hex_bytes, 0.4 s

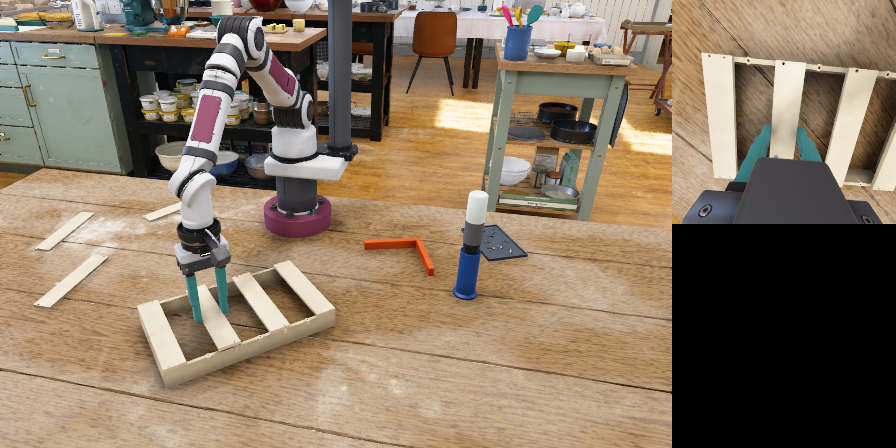R -224 567 736, 0 100 -1, 86 0 50, 36. Camera 1376, 0 47 88, 100 0 0

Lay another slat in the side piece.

7F78048117F27FF801A56
